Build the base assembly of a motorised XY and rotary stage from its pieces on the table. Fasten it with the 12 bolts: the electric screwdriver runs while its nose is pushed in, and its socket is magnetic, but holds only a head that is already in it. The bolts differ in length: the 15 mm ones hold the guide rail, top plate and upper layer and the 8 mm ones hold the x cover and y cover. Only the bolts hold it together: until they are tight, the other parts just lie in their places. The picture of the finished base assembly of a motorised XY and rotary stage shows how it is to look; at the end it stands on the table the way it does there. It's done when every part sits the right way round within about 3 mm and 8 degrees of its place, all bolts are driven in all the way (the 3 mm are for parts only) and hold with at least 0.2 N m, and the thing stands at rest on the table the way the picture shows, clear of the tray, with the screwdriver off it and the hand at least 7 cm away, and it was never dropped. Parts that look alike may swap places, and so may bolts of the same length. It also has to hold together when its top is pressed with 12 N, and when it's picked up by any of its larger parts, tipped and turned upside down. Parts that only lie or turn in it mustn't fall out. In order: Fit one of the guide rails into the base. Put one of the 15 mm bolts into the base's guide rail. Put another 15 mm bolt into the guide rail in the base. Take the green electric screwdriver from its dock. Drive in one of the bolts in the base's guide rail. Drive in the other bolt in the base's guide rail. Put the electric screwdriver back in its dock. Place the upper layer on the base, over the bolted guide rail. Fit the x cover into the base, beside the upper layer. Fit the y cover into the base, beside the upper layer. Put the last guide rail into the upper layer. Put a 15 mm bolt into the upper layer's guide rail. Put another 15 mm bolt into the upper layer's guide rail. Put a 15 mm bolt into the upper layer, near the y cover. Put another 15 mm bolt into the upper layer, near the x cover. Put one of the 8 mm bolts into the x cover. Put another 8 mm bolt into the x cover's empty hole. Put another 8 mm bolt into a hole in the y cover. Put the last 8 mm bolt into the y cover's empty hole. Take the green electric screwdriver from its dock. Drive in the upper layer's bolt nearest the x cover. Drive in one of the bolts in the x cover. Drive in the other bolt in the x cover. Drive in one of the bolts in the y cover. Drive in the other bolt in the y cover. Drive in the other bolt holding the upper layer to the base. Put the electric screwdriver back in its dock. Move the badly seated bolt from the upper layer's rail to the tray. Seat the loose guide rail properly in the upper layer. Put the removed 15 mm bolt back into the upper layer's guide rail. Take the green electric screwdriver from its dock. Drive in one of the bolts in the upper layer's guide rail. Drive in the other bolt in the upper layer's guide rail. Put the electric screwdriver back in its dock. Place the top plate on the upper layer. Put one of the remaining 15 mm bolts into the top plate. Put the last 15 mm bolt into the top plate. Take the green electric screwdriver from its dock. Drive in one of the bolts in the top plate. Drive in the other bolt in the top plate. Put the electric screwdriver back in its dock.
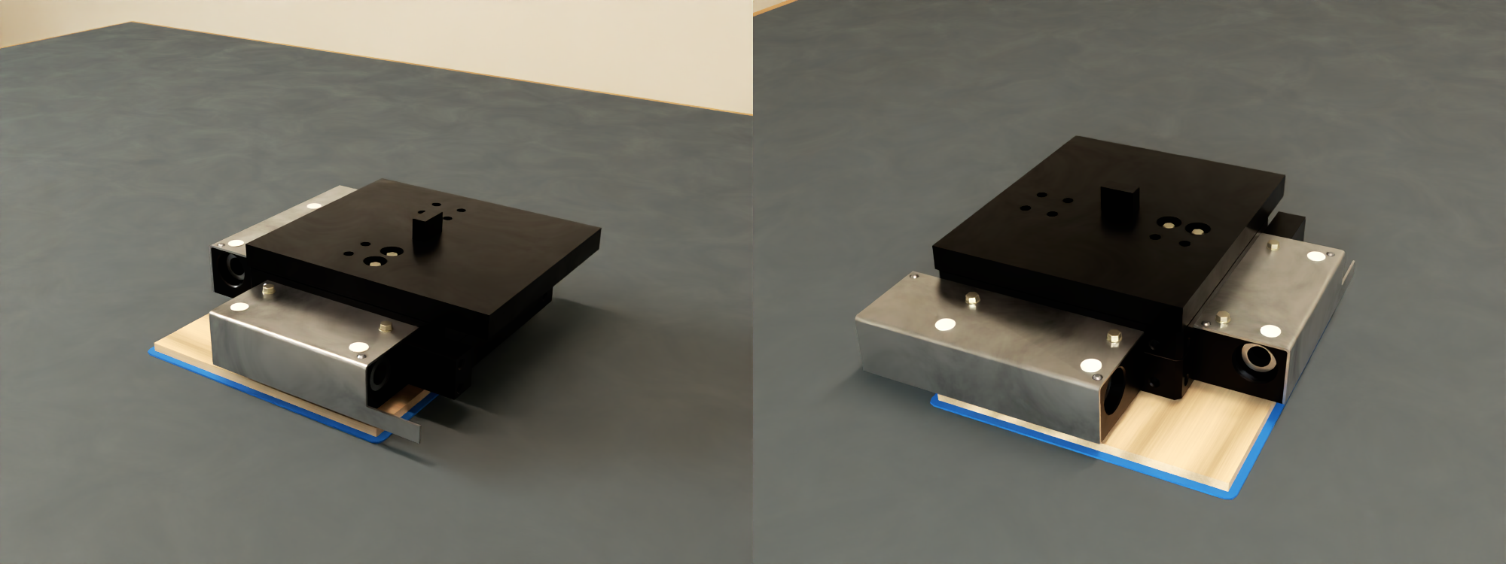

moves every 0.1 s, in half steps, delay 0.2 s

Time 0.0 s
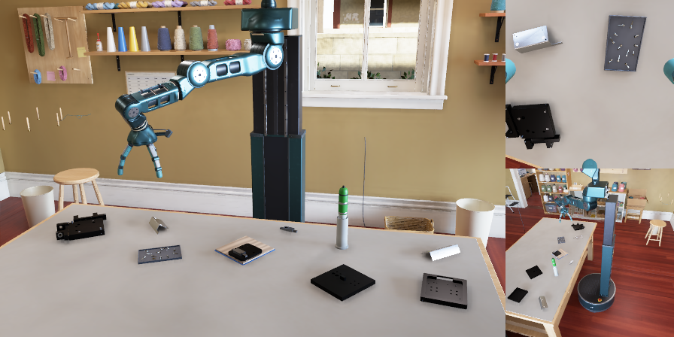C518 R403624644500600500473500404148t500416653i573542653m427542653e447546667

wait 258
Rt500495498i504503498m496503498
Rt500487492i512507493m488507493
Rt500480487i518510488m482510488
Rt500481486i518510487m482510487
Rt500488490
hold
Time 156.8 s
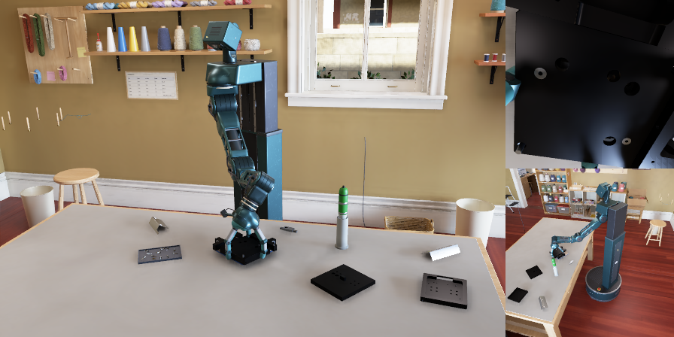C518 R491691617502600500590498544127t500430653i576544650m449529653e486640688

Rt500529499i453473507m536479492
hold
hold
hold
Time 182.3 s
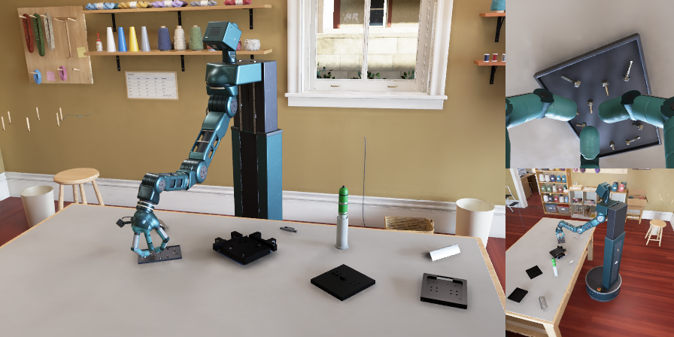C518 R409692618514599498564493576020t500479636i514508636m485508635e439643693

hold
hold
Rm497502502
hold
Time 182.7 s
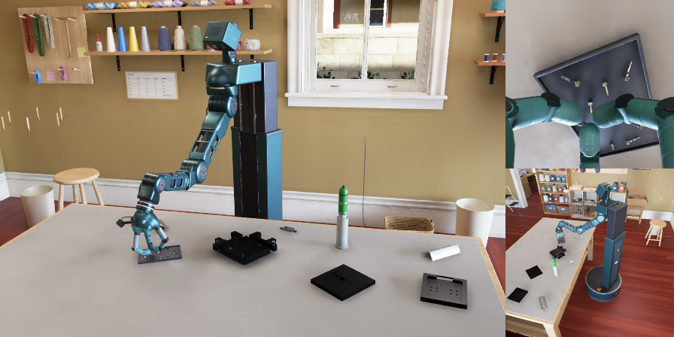C518 R409692618514599498564493576013t500483635i512507635m487507634e439643693

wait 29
R500494500
R501476501
R511460501500498503500t500497500i503502500m497502500
R542456503500492506500t500491500i508505500m492504500
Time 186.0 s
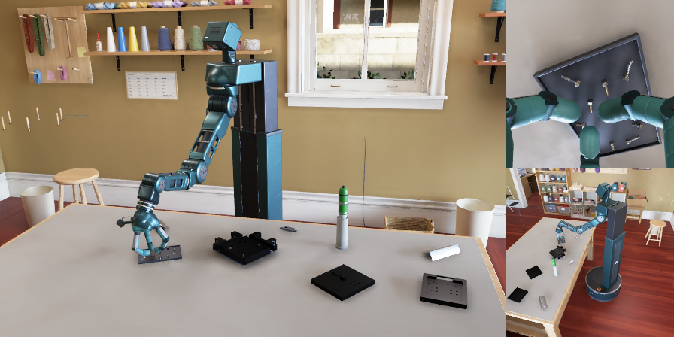C518 R409692618514599498564493576019t500482636i515509636m484509636e439643693

R576462505499486508500t500497500i503502500m498501500
R599466509499482511500t500495500i505503500m495503500
R606470511499480514500t500498500i502501500m498501500
R607472509501480513500t500492500i507504500m493504500
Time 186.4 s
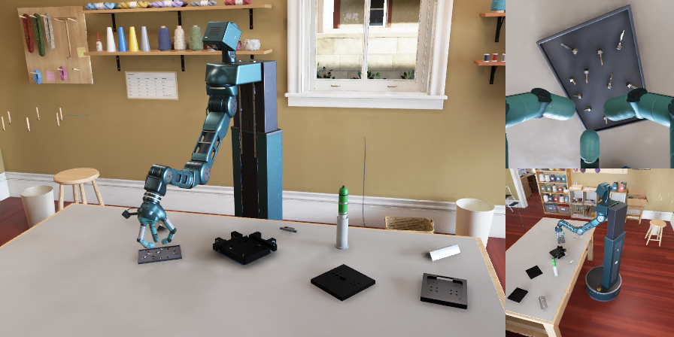C518 R417684619510599498560496580031t500476636i520512636m480512636e443645693

R607474509501480513500t500498500i502501500m498501500
R608476511501480513500t500495501i505503501m494503501
R608480511501480513500t500493506i508505508m491505508
R608484511501480513500t500486515i512507515m488507515
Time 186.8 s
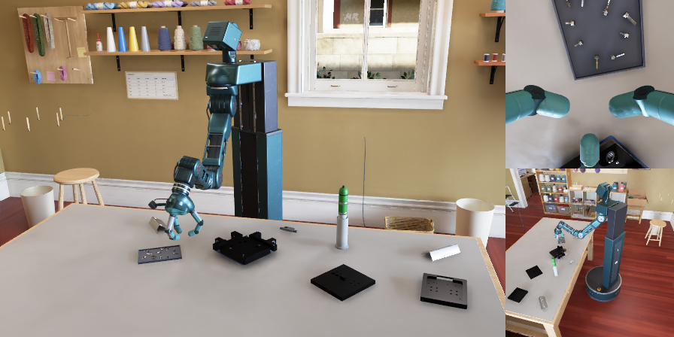C518 R438678620501600497549502587041t500471636i525514636m475514636e456651695

R607486509499480514500t500483514i512507512m489506512
R610490509499480514500t500482509i515509508m485509508
R610492509498480513500t500485503i516509503m484509503
R608494511499480511500t500484500i517510501m483510501
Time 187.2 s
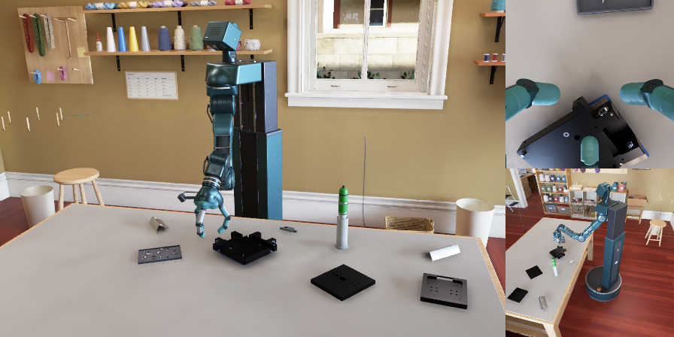C518 R460674623491600496536507593069t500457650i537521649m463521649e469653697

R606498511501480513500t500485499i513508500m487507500
R590506508499484511500
R569516506499488508500t500495500
R538528504498492504500
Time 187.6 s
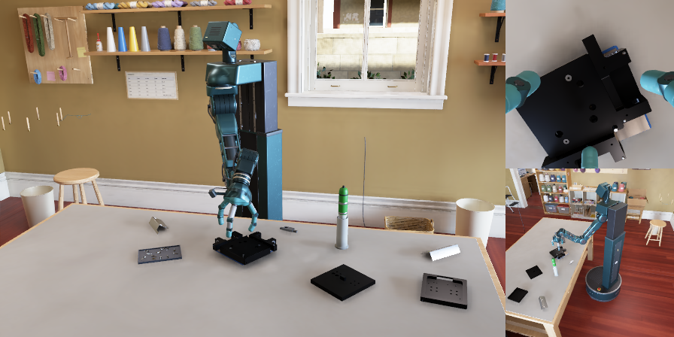C518 R482673625482598494521510597111t500436652i556532652m444532653e481653699

R515532502
R503524500
hold
hold
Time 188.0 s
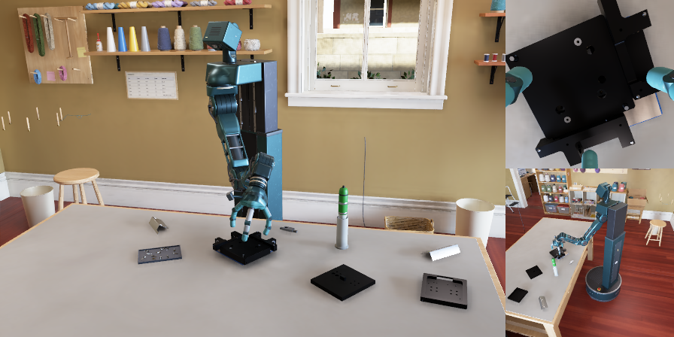C518 R492678625479597492515512598119t500431652i559534652m441534653e486654702

hold
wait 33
R499502501
R497514500
R496524498503500500500
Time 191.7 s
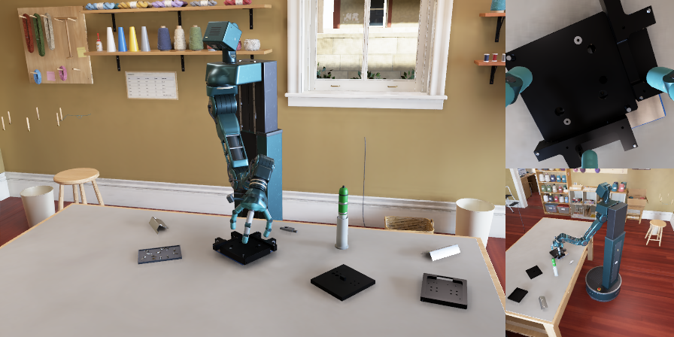C518 R492679625479597491515512598119t500431652i559534652m441534653e486655702

R497526497
R496518496500500500500
hold
hold
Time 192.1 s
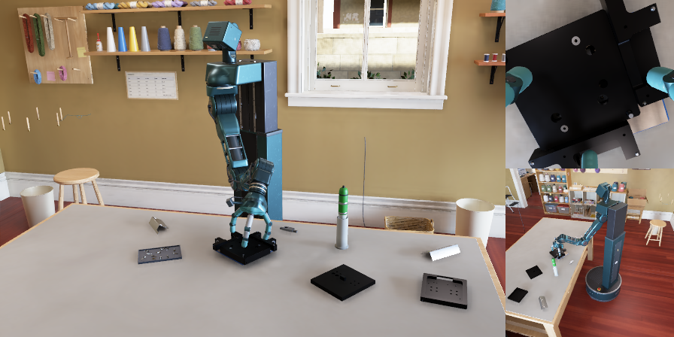C518 R491682625479597493515511598119t500431652i559534652m441534653e485655703

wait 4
R500500500
hold
hold
hold
R499500499
hold
hold
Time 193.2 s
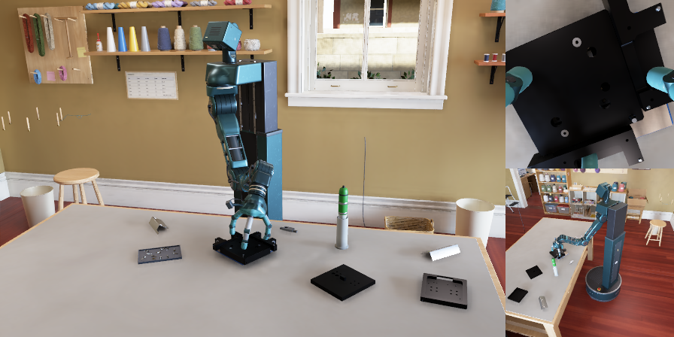C518 R491684625479597492515511598119t500431652i559534652m441534653e485656703

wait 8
R499500499
hold
hold
hold
hold
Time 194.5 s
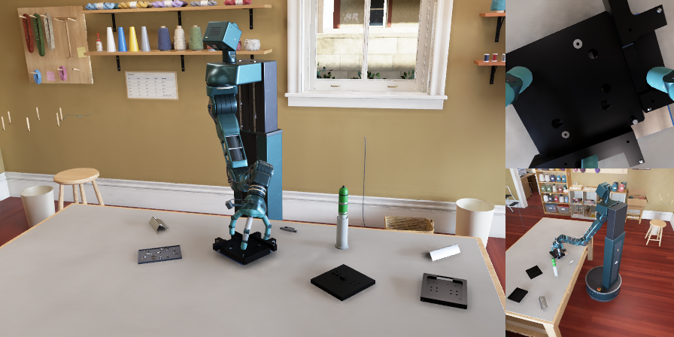C518 R491684624479597492515511598120t500431652i559534652m441534652e485656703

hold
hold
hold
hold
hold
hold
hold
R497500500
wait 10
R499500499
hold
hold
hold
hold
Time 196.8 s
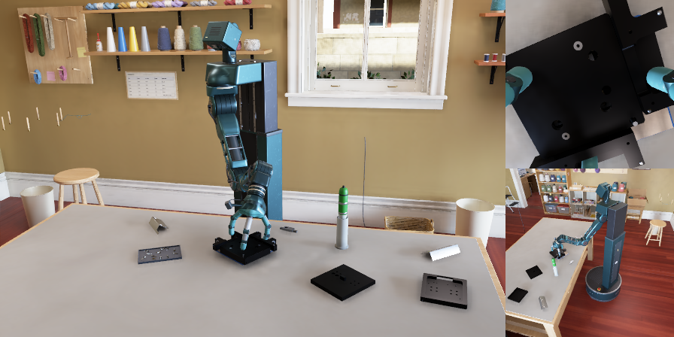C518 R490684624479597492515511598120t500431652i559534652m440534652e485656703

hold
hold
hold
hold
hold
hold
R499500499m501499500
hold
hold
hold
Rm502499501
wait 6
R499500499m502499500
hold
R497500497
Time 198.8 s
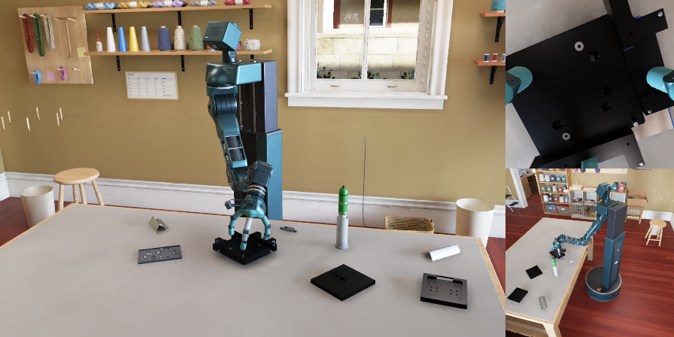C518 R490684624479597492514511598120t500431652i559534652m440534653e484656703

hold
R499500499m501500500
hold
hold
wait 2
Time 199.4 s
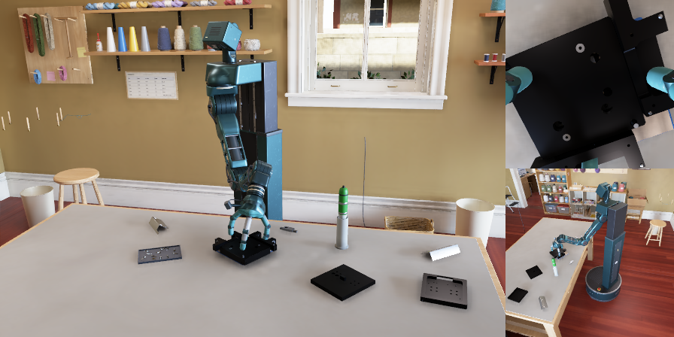C518 R490684624479597492515511598120t500431652i559534652m441534652e484655703

hold
hold
hold
hold
R499500499
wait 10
Rm501500501
hold
hold
hold
hold
hold
Rm502499500
hold
hold
hold
hold
hold
Rm502499500
hold
hold
hold
hold
hold
Rm502499500
hold
hold
hold
hold
R497500500
hold
hold
hold
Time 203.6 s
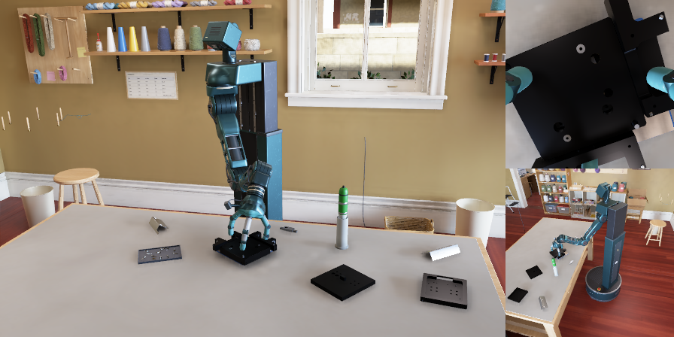C518 R490684623479597492514511598120t500431652i559534652m441534652e484655703

hold
hold
hold
Rm503498501
hold
hold
hold
R499500499
hold
hold
R499500499m504498501
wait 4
Rm505497500
hold
hold
hold
R496500498
Rm505497501
hold
hold
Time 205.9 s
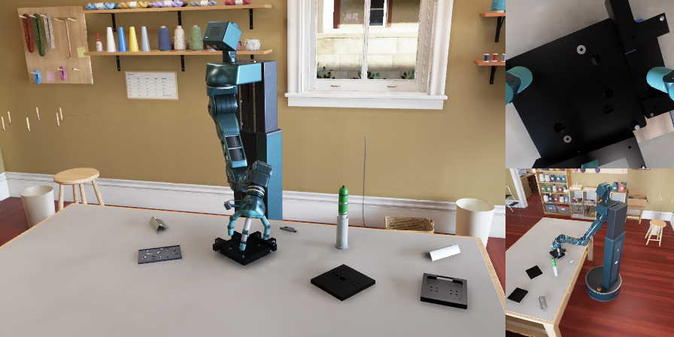C518 R490684623479597492514511598120t500431652i559534652m440534652e484655702

hold
hold
Rm506496502
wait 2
Rm507496501
hold
R500498500
R504492504m507496501
R507484507
R508472506
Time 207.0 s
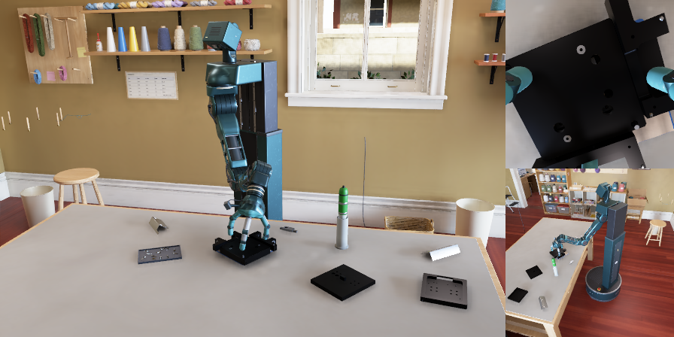C518 R490684623479597492514511598120t500431652i559534652m441534653e484655702

R507466505
R503476503
Rm498501499
Rm495503499
